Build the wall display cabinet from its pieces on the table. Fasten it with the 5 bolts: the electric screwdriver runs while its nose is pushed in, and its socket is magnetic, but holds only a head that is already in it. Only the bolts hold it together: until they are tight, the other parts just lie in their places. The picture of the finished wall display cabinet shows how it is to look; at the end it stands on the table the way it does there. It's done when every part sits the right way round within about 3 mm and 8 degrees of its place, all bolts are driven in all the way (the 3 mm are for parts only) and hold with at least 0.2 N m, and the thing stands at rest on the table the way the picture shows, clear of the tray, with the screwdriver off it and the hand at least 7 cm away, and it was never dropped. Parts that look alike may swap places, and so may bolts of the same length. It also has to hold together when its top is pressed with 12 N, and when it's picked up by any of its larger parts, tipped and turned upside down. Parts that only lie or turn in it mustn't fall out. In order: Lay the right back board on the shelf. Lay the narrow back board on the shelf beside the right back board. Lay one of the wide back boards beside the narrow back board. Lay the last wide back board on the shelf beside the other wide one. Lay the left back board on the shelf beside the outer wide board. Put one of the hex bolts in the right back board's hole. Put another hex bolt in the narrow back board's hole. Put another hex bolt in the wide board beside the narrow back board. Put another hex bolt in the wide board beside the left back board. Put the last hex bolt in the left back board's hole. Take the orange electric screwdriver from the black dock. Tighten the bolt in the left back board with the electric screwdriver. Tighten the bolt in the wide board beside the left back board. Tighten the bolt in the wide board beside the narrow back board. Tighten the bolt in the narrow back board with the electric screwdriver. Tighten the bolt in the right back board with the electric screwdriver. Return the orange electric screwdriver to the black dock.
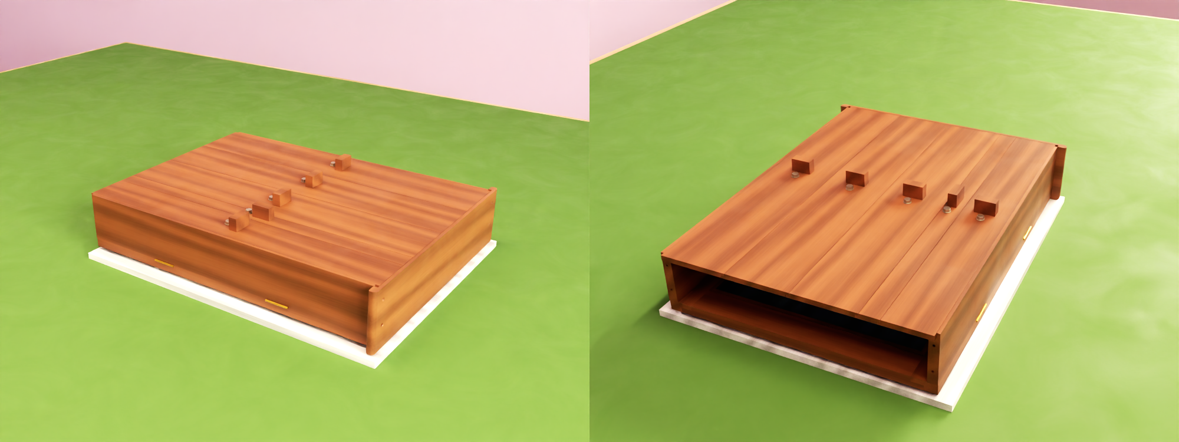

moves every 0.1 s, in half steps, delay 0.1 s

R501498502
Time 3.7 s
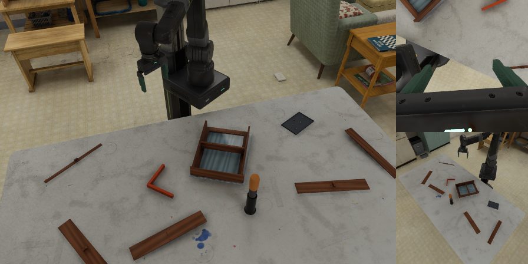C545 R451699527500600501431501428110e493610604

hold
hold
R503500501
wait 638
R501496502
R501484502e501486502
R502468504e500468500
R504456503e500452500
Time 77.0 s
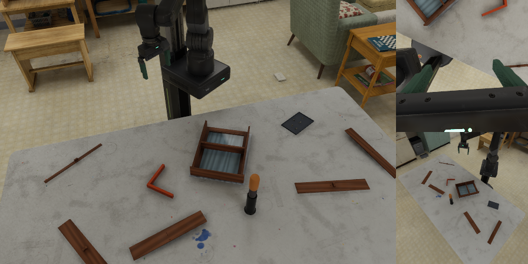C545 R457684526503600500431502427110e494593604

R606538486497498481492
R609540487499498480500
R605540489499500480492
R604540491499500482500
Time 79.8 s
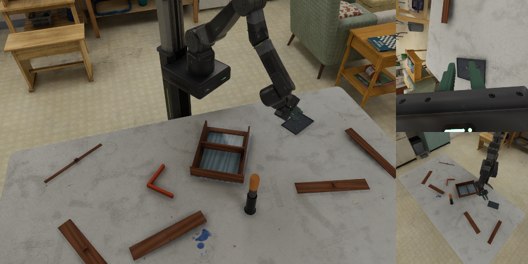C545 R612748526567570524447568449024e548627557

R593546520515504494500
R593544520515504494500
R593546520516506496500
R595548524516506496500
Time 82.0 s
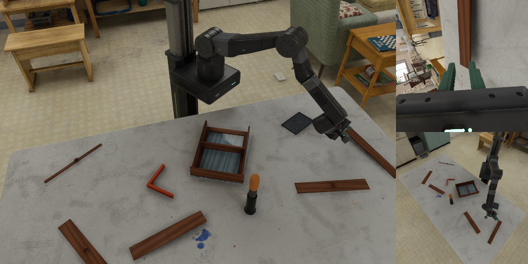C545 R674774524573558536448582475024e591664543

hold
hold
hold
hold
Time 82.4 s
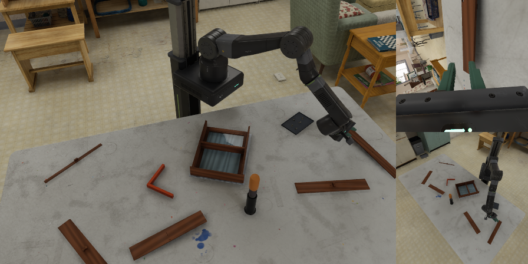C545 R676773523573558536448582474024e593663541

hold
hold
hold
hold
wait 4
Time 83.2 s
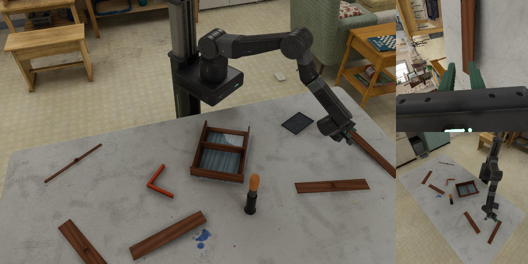C545 R677774523573558536448582475024e594663541

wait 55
R501504502
R505514504
R509526509
R516536512
R519538515
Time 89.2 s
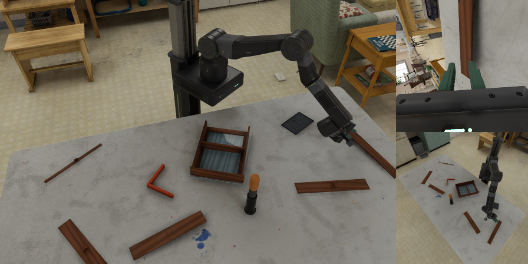C545 R678777523573558536448582475024e595666541

R522530515
R520518512
R515512508
R510506506502500499493
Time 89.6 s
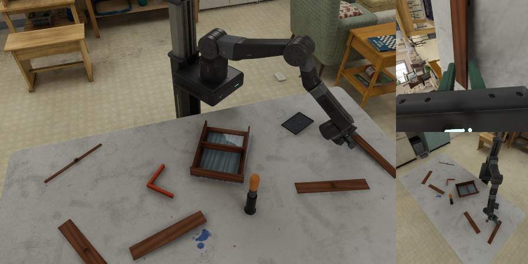C545 R683784526573558536448582475024e598673542

R505500504
R502498504499500498487
R502498504
R502498504
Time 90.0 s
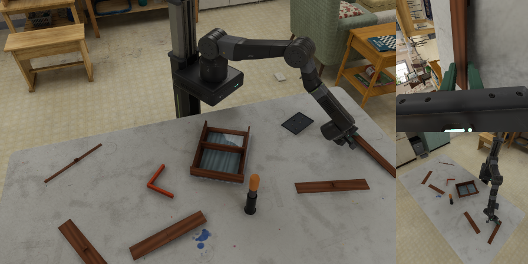C545 R684785527573557537448582475020e599675543

hold
hold
R498498501500500500497
hold
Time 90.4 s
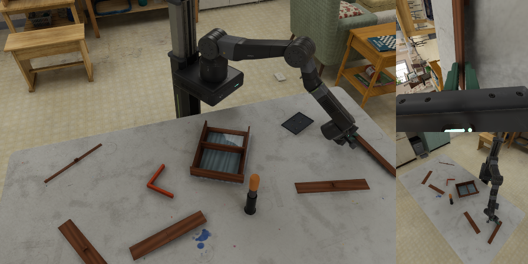C545 R685785527573557537449582475011e600675543

hold
hold
R500498500500500500495
R501494502
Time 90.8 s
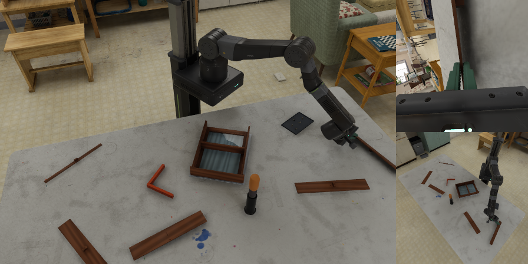C545 R685785527573557537449582475005e600675543

R499494503
R498490501
R498484501
R498480501
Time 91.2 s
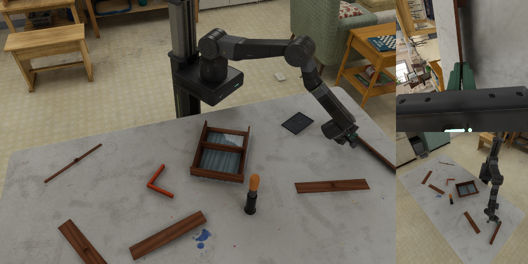C545 R685784527573557537449582475003e600674544

R498480501
hold
hold
hold
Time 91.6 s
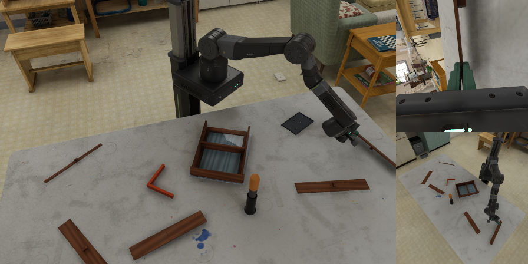C545 R685781527573557537448582475003e599671544

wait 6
R498496501
R498488501
R498478501
R494462501500498504500
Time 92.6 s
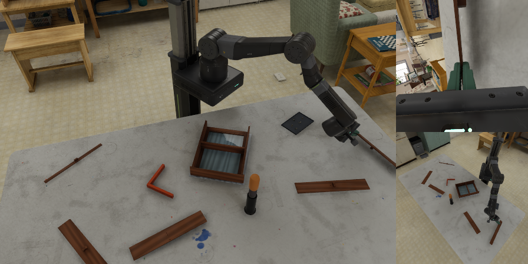C545 R685780527573557537448582475003e599671544

R486444503500496509500
R464436508502492524500
R439438510501490540500
R414444512501486556500
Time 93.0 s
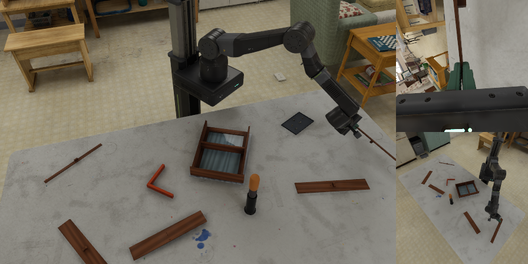C545 R681770528567563539442577474003e597660547

R395450516498482572500
R387460513492482577500
R383468511484484577500
R380476510477484576500
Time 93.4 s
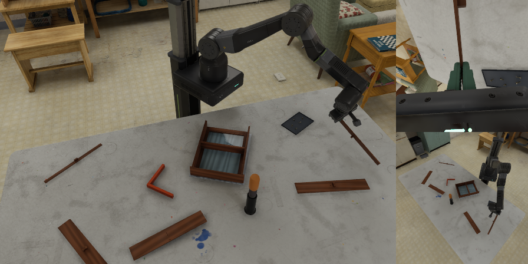C545 R660759531525587543416542465003e594646555

R378482506471482572500
R378494505464480567500
R378504502459476563500
R382516500453474557500
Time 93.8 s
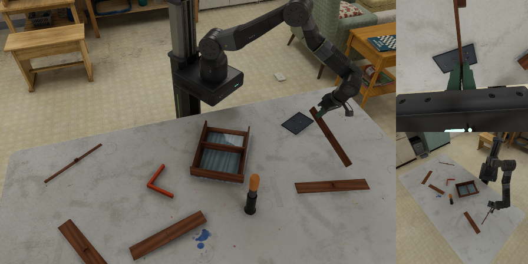C545 R635755532472593523414486451003e596641565

R387524497450470547500
R394532498449466536500
R399542498452464528500
R408550497454464520500
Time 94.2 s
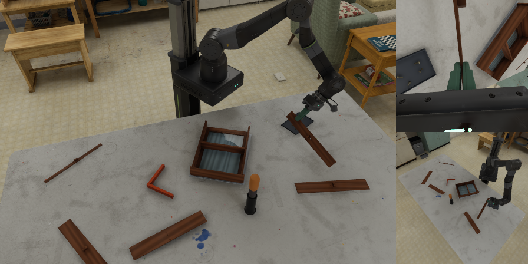C545 R610760531440578482438441449003e600641575

R418556499459464513500
R436558503470468507500
R454556502480476501500
R471550502490486499500
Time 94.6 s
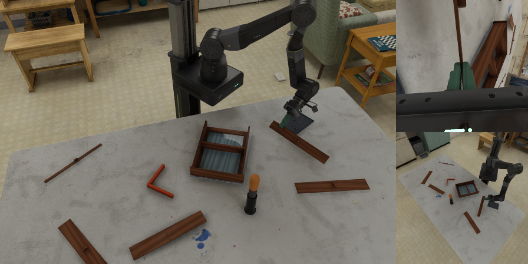C545 R593772531442560446458420457003e607650580

R487544500
R496536500
R498532501500500500500
R498522501
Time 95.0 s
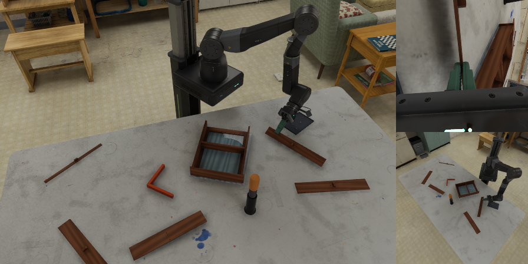C545 R590782531445558439460418458003e611659579

R498512501
R498504501
hold
R497500499
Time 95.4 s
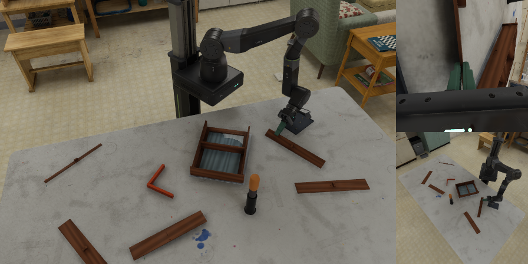C545 R590785531445558439460418458003e613662579

hold
hold
R498498501500500500514
R498498501500500500509
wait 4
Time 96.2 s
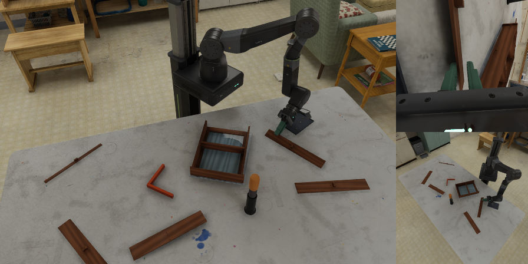C545 R590785531445558439460418458013e613662579

R497500499500500500512
R498500501504500495500
R500500504510500490500
R503502505518500483500
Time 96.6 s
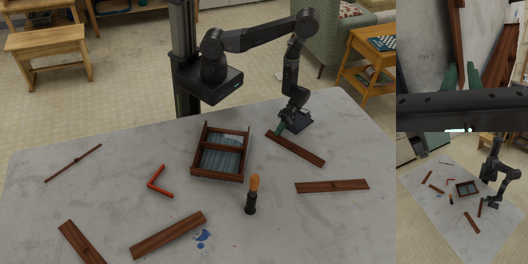C545 R590786532447560440459420456024e612662578

R507504508527500474500
R507504510531500470500
R508504511530500470500
R507502510525502475500
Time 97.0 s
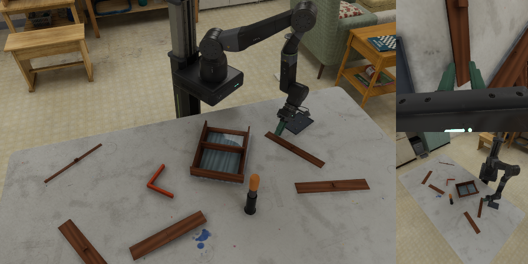C545 R592787533460579454445439442024e606652573

R505500509521500480500
R503498505513500486500
hold
hold
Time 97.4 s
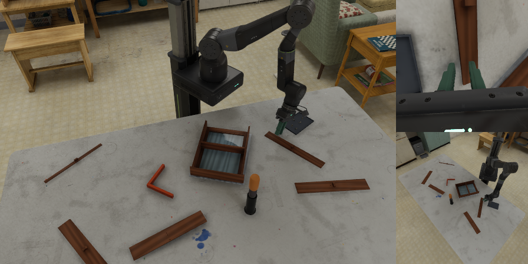C545 R593787535470589465439454436024e601646569

hold
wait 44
R498496501
R498488501
R497476499503498501500
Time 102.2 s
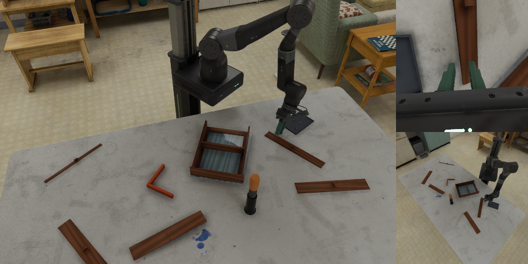C545 R593786535471589465438455436024e601645568

R498464496504494503500
R501462493507488505500
R506468490514478509500
R509478484521468509500
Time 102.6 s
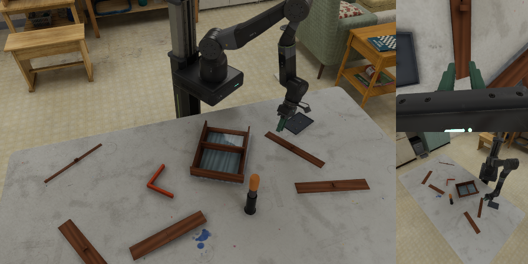C545 R593780534471590467442456431024e597639570

R512486480524462510500
R513490477526458511508
R513492477527456508500
R513494477525454505500
